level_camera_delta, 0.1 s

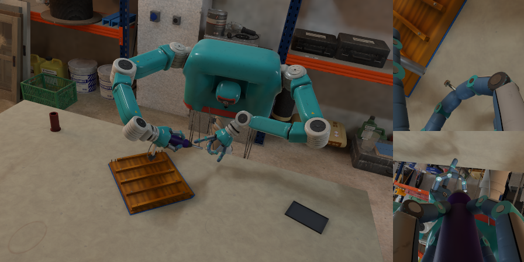R 14 733 1075, 74 49 47, -32 -35 88, 29, tips 0 -21 122, 21 0 122, 0 22 122, -21 0 122. L 147 828 1159, -64 76 -14, -21 0 98, 0, tips 0 6 110, 82 0 119, 0 -5 111, -75 0 122. Base. Camera 915, 6 53 85, 99 -12 0

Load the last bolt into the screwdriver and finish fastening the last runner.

R506494508487495499485t501523486i466500477m506468480r531500480 L500500500t500496497i500500500m500507495r500500501 B500500500
